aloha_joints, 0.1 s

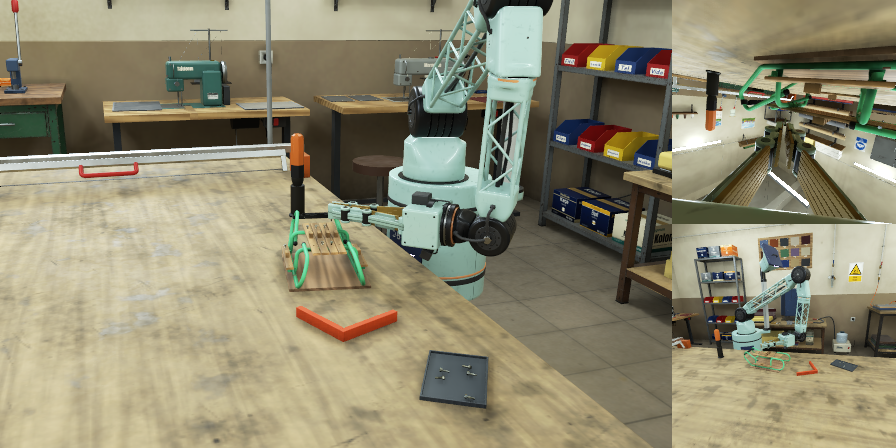R joints -53 57 130 -62 86 6, 512 143 118, 42 -91 -1, 91 42 -1, 6. Torso joints 9. Base. Camera 1497 1235 547, -64 -71 -30, -75 66 1
[-0.926, 0.997, 2.262, -1.086, 1.499, 0.102, 0.03, 0.009, 0.000, 0.000, 0.000]

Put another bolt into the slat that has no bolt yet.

[-0.926, 1.006, 2.258, -1.086, 1.497, 0.106, 0.00, 0.009, 0.000, 0.000, 0.000]
